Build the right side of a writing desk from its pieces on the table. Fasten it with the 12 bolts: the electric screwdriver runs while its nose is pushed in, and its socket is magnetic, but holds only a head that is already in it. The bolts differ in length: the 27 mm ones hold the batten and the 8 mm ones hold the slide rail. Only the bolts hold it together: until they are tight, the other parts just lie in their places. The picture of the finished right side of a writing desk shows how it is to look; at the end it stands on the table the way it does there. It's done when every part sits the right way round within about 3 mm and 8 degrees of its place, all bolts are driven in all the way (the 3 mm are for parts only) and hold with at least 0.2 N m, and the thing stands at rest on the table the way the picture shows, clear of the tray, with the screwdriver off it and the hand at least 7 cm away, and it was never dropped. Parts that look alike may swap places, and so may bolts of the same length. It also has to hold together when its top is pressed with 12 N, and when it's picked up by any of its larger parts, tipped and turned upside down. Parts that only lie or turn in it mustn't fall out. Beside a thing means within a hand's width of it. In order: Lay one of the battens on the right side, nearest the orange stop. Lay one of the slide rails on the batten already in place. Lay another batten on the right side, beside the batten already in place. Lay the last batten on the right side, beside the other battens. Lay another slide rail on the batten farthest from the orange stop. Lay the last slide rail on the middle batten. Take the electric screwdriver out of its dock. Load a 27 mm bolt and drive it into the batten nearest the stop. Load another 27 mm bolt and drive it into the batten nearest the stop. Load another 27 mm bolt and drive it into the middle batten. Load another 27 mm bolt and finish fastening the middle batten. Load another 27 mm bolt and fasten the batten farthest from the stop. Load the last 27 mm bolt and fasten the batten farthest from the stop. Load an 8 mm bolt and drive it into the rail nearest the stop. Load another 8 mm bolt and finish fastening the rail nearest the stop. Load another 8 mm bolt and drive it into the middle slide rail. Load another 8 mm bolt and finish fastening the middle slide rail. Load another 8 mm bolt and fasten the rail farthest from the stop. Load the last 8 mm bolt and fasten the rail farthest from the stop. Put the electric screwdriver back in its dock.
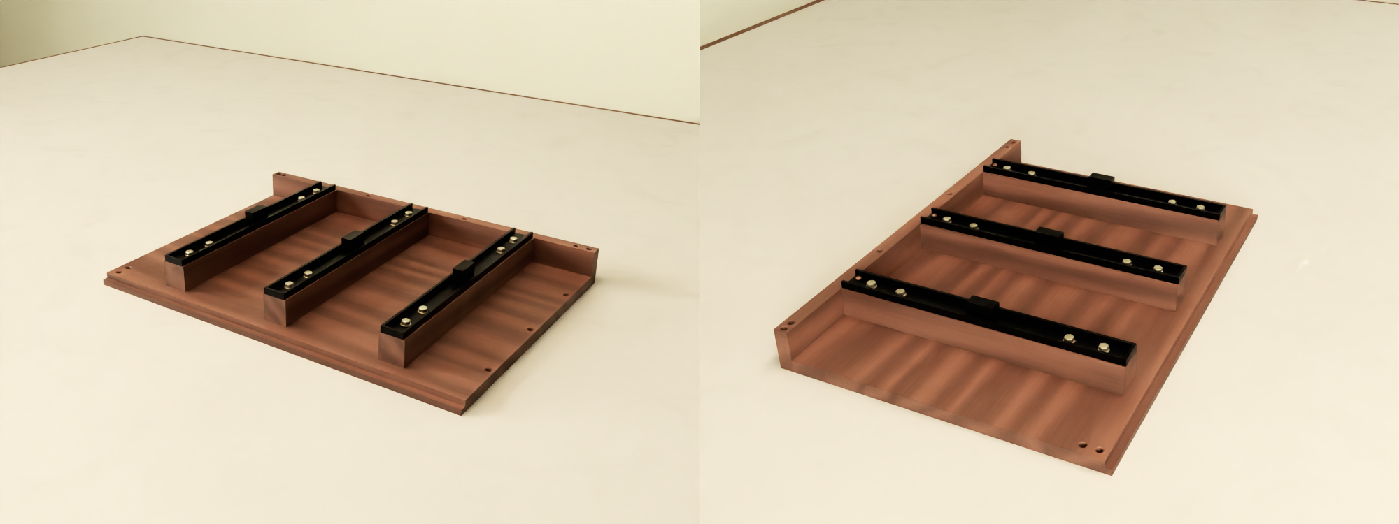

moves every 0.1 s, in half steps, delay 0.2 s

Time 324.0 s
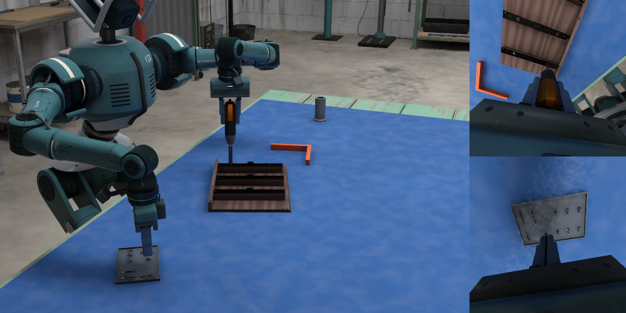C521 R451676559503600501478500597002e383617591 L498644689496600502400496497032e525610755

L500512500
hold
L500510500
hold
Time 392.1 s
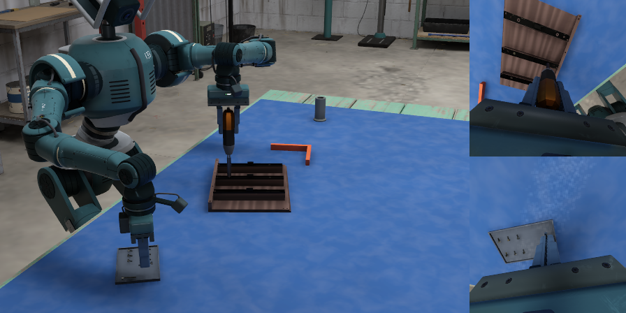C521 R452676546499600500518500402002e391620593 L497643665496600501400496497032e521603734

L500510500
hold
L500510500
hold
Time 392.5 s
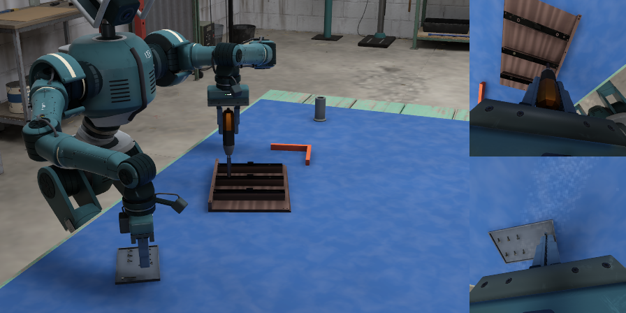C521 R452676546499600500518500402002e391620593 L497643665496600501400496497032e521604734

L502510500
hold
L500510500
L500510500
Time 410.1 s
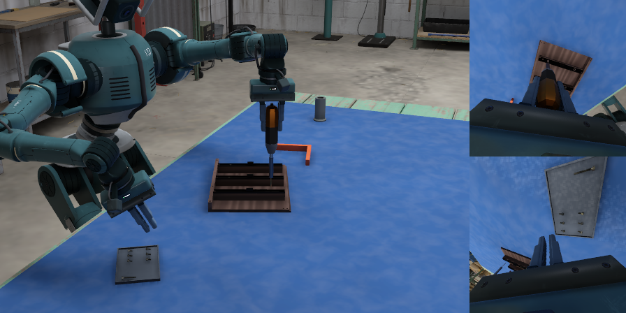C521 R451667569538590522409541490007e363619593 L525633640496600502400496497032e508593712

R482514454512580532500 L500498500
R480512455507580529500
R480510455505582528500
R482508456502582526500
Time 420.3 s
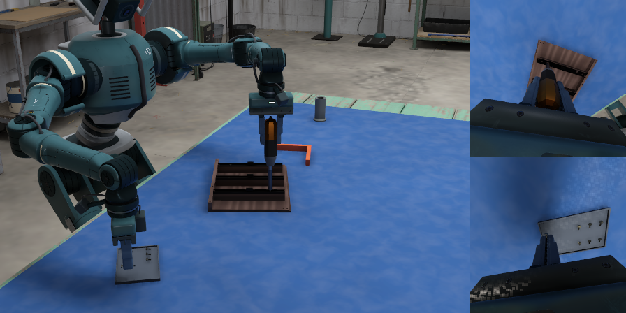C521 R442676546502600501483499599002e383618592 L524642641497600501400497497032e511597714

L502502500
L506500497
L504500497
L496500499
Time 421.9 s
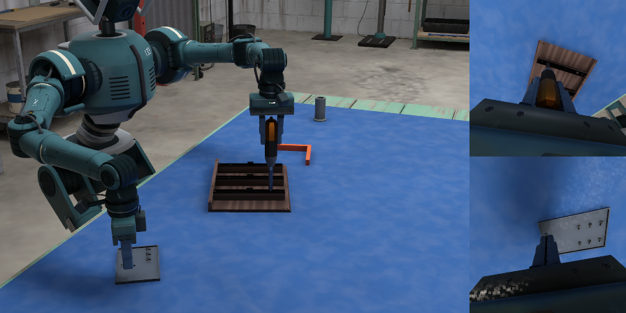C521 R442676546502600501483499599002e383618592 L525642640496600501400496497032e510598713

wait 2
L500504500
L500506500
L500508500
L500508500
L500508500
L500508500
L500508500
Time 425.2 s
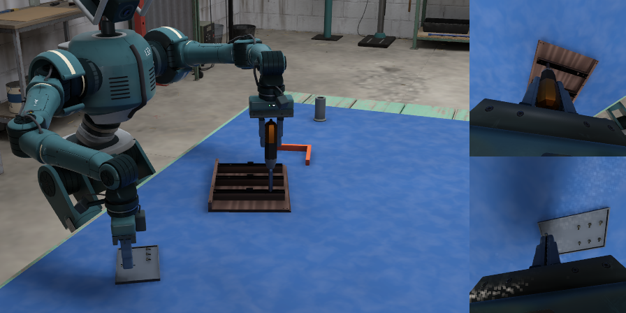C521 R442676546503600501483499599002e383618592 L525644640497600501400497497032e511598713

hold
hold
hold
hold
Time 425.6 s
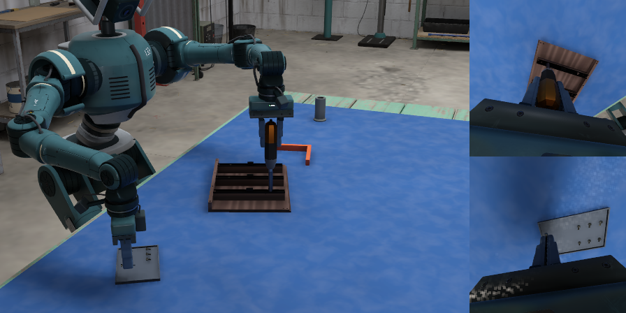C521 R442676546503600501483499599002e383618592 L525644640497600501400497497032e511599713

hold
hold
hold
hold
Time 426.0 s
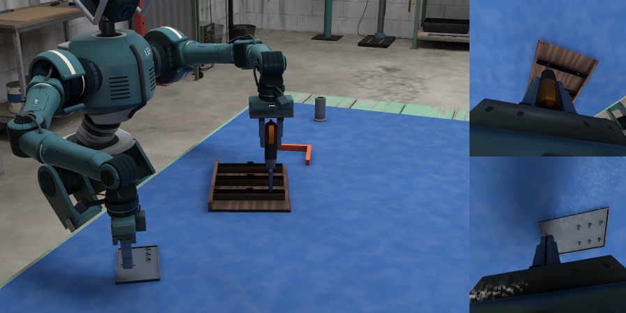C521 R442676546503600501483499599002e383618592 L525644640497600501400497497032e511599713

L500512500
L500514500
hold
hold
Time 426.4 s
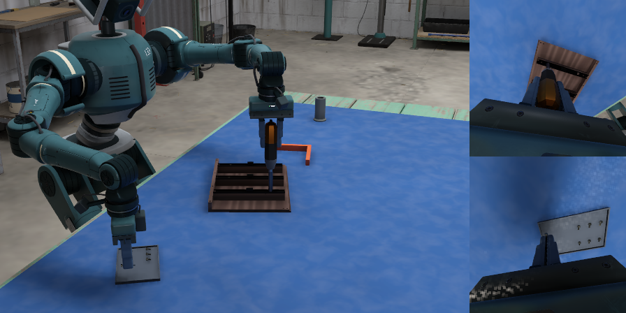C521 R442676546503600501483499599002e383618592 L525644640497600501400497497032e511599713

hold
hold
hold
hold
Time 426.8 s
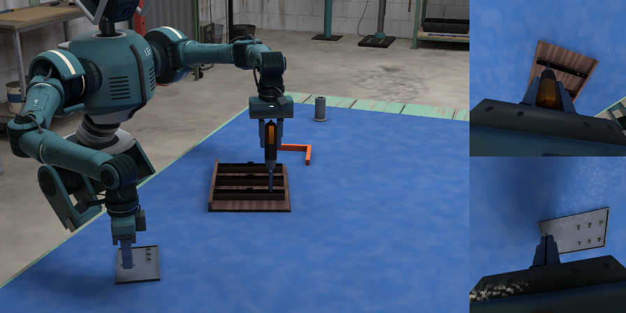C521 R442676546503600501483499599002e383618592 L525644640497600501400497497032e511599713

hold
hold
hold
L500514500
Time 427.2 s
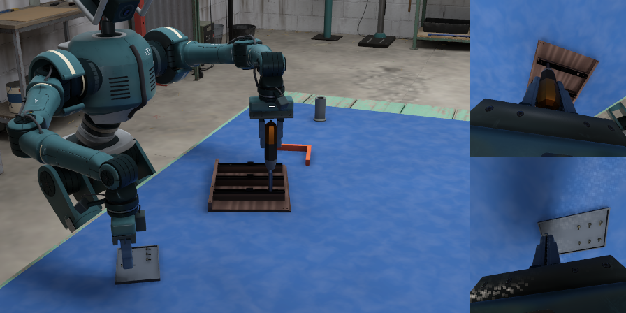C521 R442676546503600501483499599002e383618592 L525645640497600501400497497032e511599713

hold
hold
hold
hold
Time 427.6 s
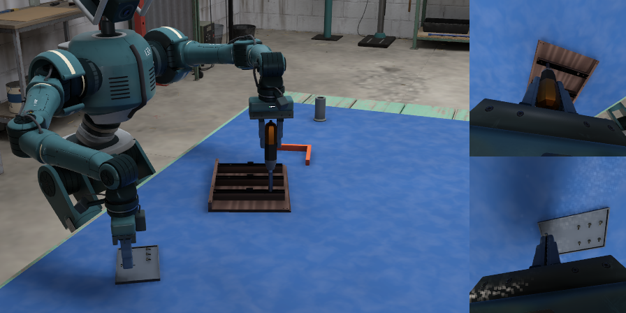C521 R442676546503600501483499599002e383618592 L525645640497600501400497497032e511599713

hold
hold
hold
hold
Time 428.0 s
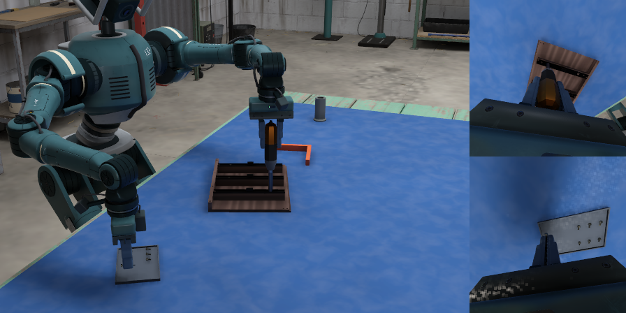C521 R442676546503600501483499599002e383618592 L525645640497600501400497497032e511599713

hold
hold
hold
hold
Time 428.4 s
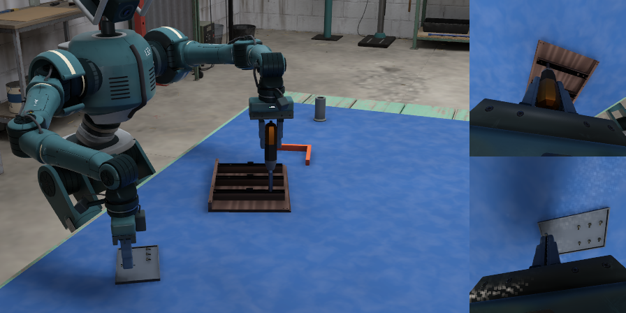C521 R442676546503600501483499599002e383618592 L525645641497600501400497495032e511599713

hold
hold
hold
hold
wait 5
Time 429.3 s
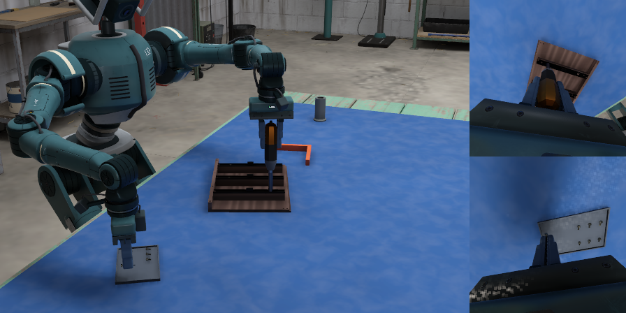C521 R442676546503600501483499599002e383618592 L525645640497600501400497497032e511599713

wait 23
R503500504500494498500
R506500509501482496500 L500508500
R510498521502464489500 L496504501502500498500
R514494534503442483500 L490502500501500492500
R515490542502428479500 L480502501501500484500
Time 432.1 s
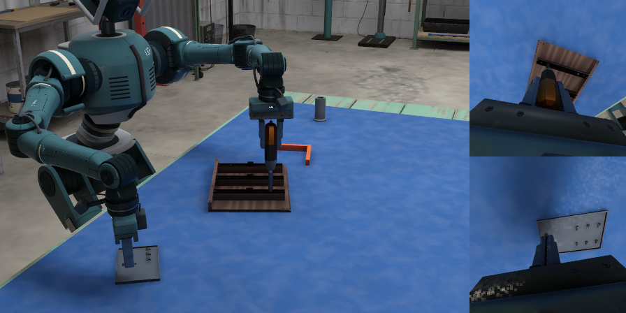C521 R443676548505600502473499596002e382618592 L524645640497600501400497497032e511599713

R520490545502420475500 L470504501499500474500
R520490547499416472500 L464508502499500470500
R520490547495416470500 L464512500500500467500
R520490547491416469500 L467510500499500474500
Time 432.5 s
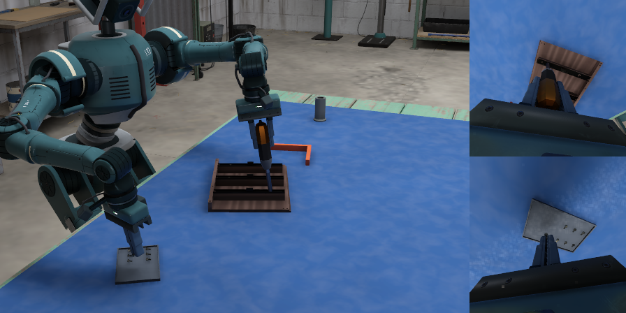C521 R447674557519598510426508567002e374619592 L519644641514599501401514497032e511597715

R520492547488418468500e470500503 L476506502501500482500
R522490547484420466500 L484498503500500490500
R520490547482420465500 L488486502
R518490548479422461500 L486472498499498504500
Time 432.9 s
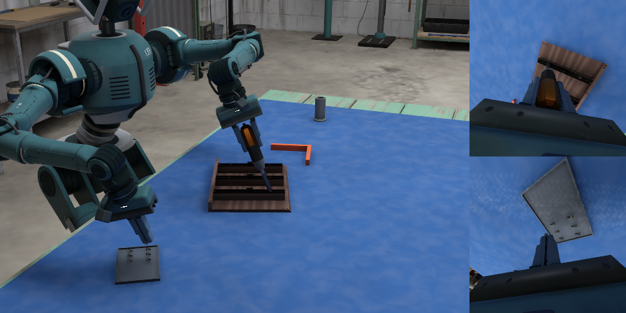C521 R451672567534592519406533509002e367619592 L513645641532595500405532496032e510594714

R520490547477424459500 L479466494492496510500
R520488547472424458500 L467466487483490519500
R520486547468426455500 L458468481475482533500
R518486548465430453500 L449470474469478544500
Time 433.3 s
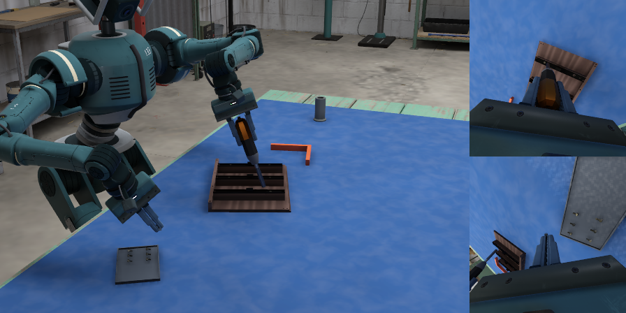C521 R456669577547584527432554451002e362621593 L509640640527596497404527493032e510592714

R518488548463434452500 L444468469464476551500
R518488548461436452500 L444468469467474554500
R517488550457436451500 L442466471470474558500
R518486548455440449500 L445468473473478555500
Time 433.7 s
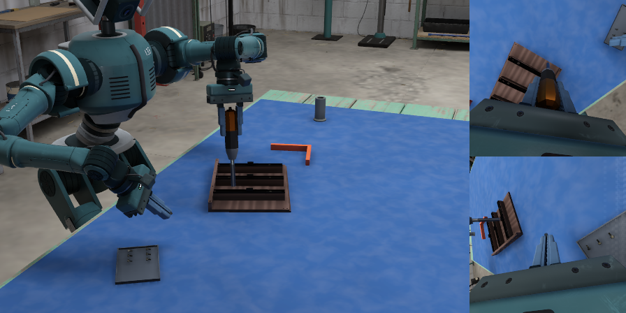C521 R461666587560573533487549414002e357623595 L497634635495597476404488474032e513595718

R520486547454444447500 L451472476478480550500
R520486543455450449500 L462480480484484539500
R517486540459456452500 L477492484490490524500
R512486534467466463500e498508502 L486500490494496513500
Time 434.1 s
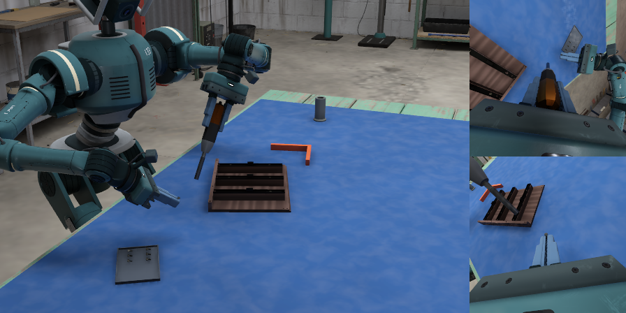C521 R465663598570560538540511409002e354626597 L486628629464582456423447465032e517604722

R510486525480478477500 L493502495
R507486515490488488500 L497500496
R503492508
hold
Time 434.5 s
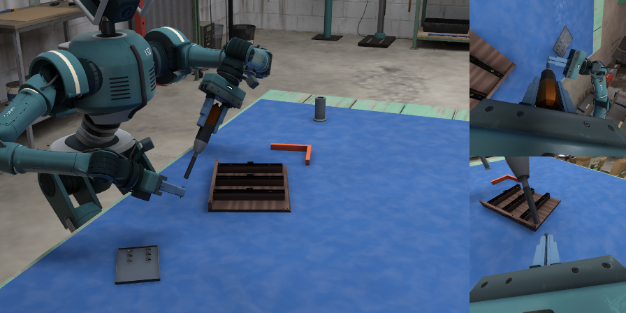C521 R468659605575551542558480421002e353629597 L483628627458577452429439464032e517608723

hold
R500500500
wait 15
L500502498493514493500
L501506492484532480500
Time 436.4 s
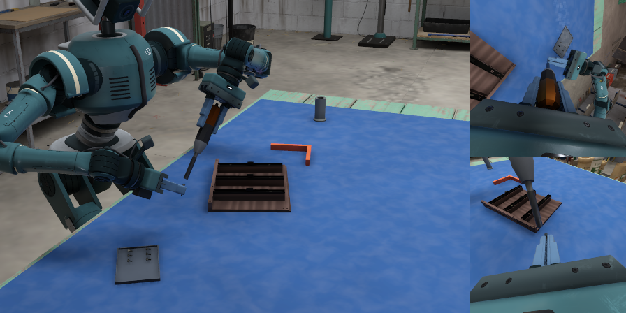C521 R469659605575551543559479422002e353629597 L483628627458577452429440464032e517608722

L502508487477546472500
L502508487472556466500
L501506492472556466500
L497504494476548470500
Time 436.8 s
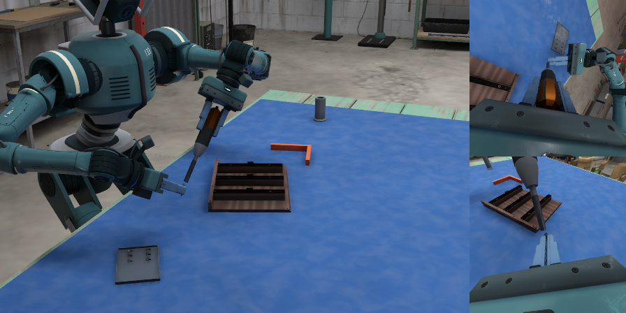C521 R468659605575551543559479422002e353629597 L483630625458578453414450494032e516609721

L495502497484530480500
L496500499
R500496502 L496498499503494506500
L493498497511480514500
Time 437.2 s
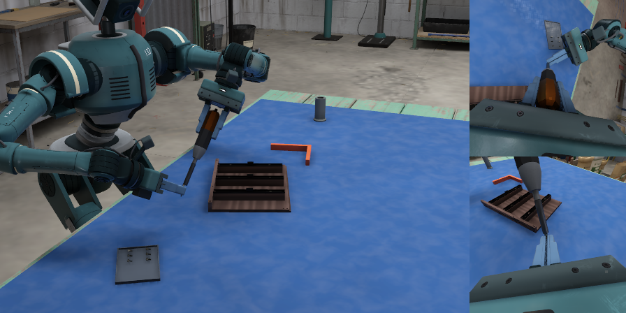C521 R468659605575551542559480422002e353629597 L483630623459579454409468526032e515610720

L495498497518462523500
L498500500526446534500
L500500500529438540500
L500498502532438541500
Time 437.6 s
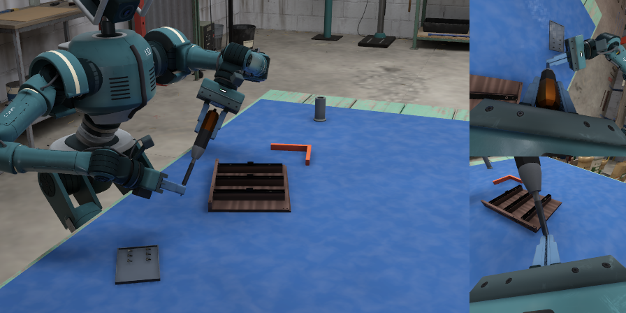C521 R468659605575551543559480422000e353629597 L482630623459578453411454502032e515610719

L500498500532434541500
L500500500532432543500
L500500500534430545500
L500500500534430545500
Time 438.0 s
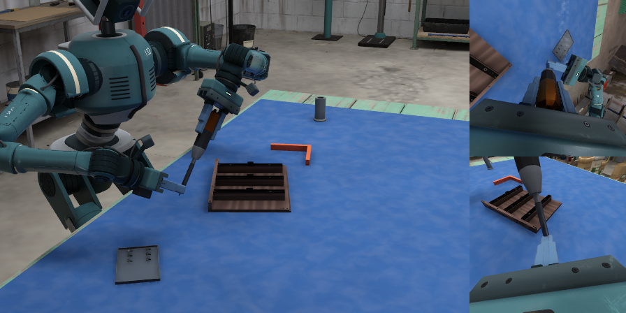C521 R468658605575551543559479422000e353629597 L482631623459577451441436451032e515609720

L500498500524452530500
L500498500510480512500
hold
R500500500 L498498500500500500500
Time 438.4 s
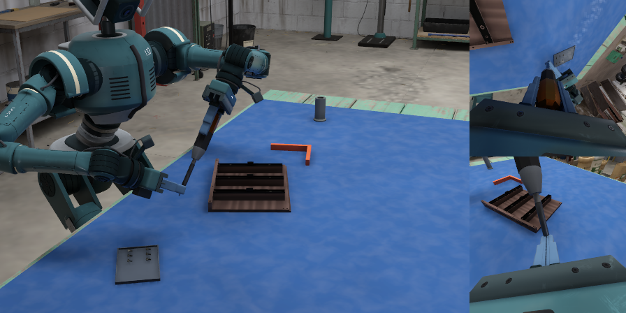C521 R468659605575551543559479422000e353629597 L482631624459576450485440421032e516608721

hold
hold
hold
L500498500495510495500
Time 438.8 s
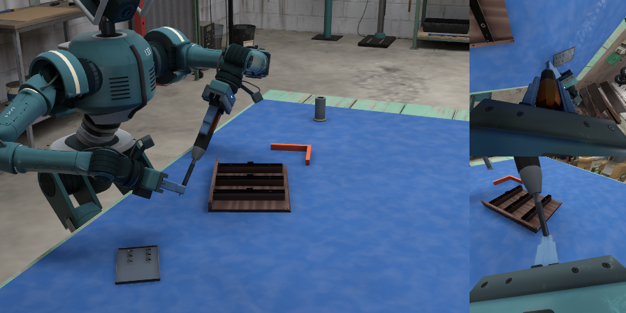C521 R468659605575551543559479422000e353629597 L481631624460576450485440421032e516608720

L500498500482536479500
L500500500471562462500
L500500500464574456500
L498500500462576454500
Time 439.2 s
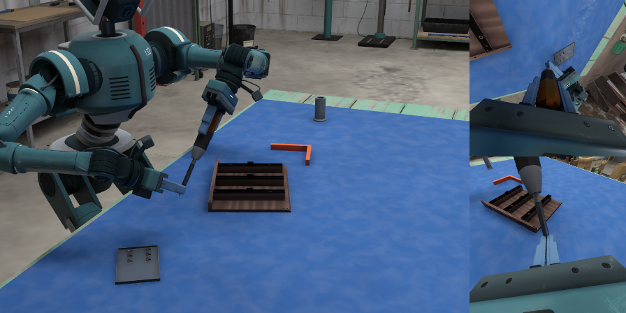C521 R468659605575551543559479422000e353629597 L482631623459577451464437431031e516608720

L498500502461580452500
L500500502462578454500
L500500500464574456500
L500500500471562462500
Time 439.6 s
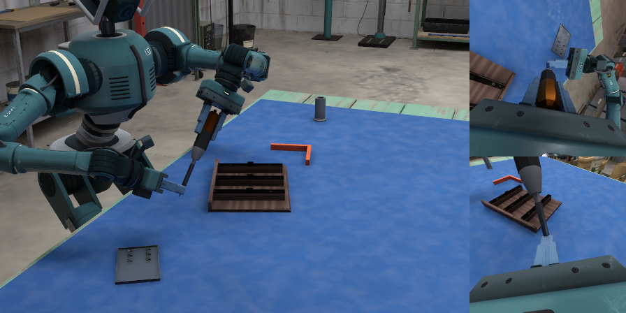C521 R468659605575551543559479422000e353629597 L482631623458578453417447486032e515610719

L500500500489526484500
L500500500503496504500
hold
L498500500502496502500
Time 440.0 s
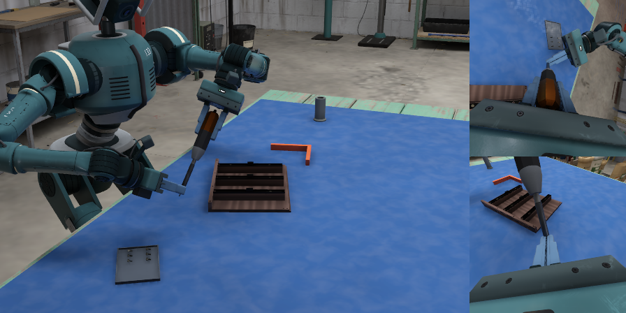C521 R468659605575551542559479422001e353629597 L482631622458579454409465522032e515610719

hold
hold
hold
hold
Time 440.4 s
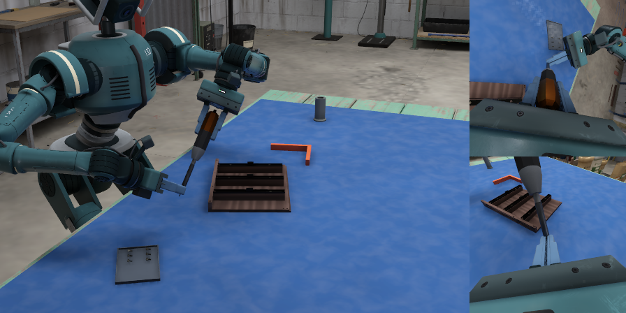C521 R468659605575551543559480422002e353629597 L482631623459579454409463518032e515610719

R500500502500500500514
R500500502500500500507
L500500500
R500498500
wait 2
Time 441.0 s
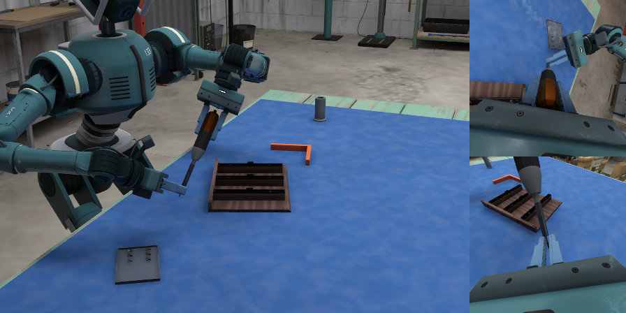C521 R468659605575551542559479422007e353629597 L482631623458579455409463518032e515610719

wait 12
R498498500
R496496499
R491492493502502502500 L502500502
R486492488505506505500 L503500506504498497500
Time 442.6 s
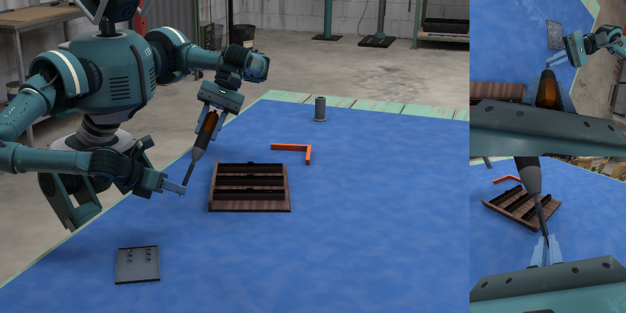C521 R468659605575551542559480422007e353629597 L482631623458579454409463519032e515610719

R482496481513516516500 L511498516511498492500
R482500477525526528500 L519496525520496486500
R481506475535536539500 L527498538531494478500
R483512471543546547500 L533500547540494471500
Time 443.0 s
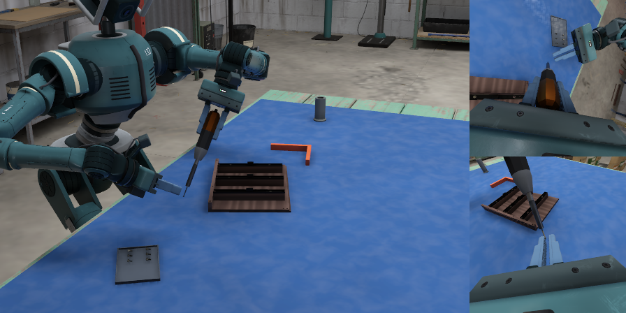C521 R465657602574555540553491416007e351626597 L484631625463583459407466515032e515609719

R482514469545550551500 L536502553544492470500
R482514469545554551500 L536502553544492470500
R485514470543558549500 L530502544534494476500
R485514470541562548500 L522502531524496484500
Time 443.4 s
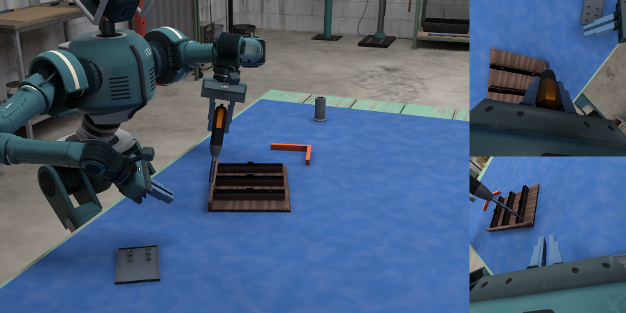C521 R461660595565567536516534407007e352623596 L491632636484598485401484502032e512598716

R484512468537564546500 L513506518514496489500
R484512468535566547500 L505510507507498495500
R484512468534570545500 L500508502
R482512469532572541500 L500506500
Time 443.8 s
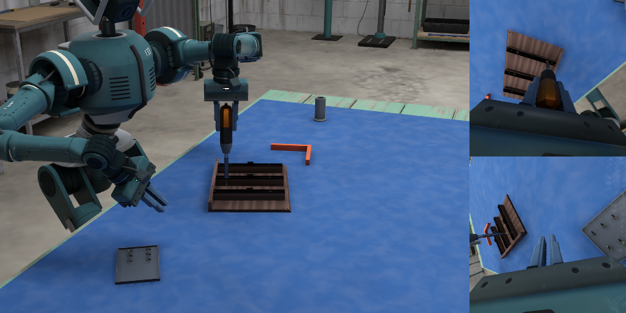C521 R457664588554579530459556428007e355621595 L496633641496600501400496497032e510594713

R480512469527572540500
R482514469525574540500
R482512469521576539500
R482512467518578535500e519488495
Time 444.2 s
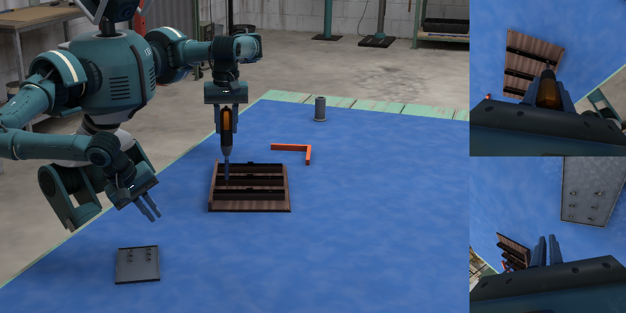C521 R453666581542588524415547477007e358620594 L496634641496600502400496497032e509594713

R482512469514580534500
R482512467512580532500
R484510466509582529500
R482510469507582527500
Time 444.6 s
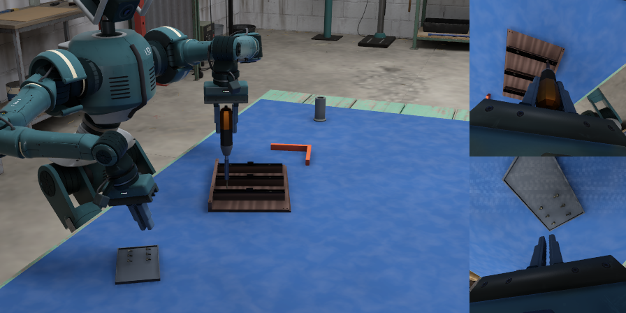C521 R448669575528595515409521537007e363618593 L496634641496600502400496497032e510594713

R482510469502584526500
R481510471498584525500
R483512474498574523500
R486512478497564519500
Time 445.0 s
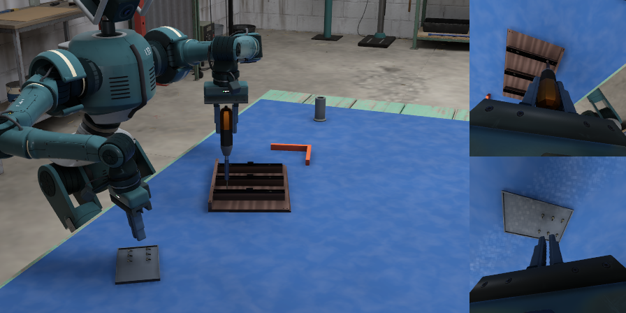C521 R445672568514599506447502585007e368618592 L496634641496600502400496497032e510594713

R491514483498544513500
R494514491499524506500
R498512498
R500508500500502500500
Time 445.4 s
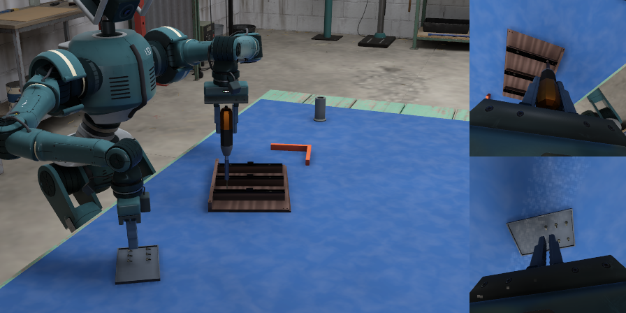C521 R442674564503600501486499599007e372618592 L496634641496600502400496497032e510594713

hold
R500502500500500500500
hold
hold
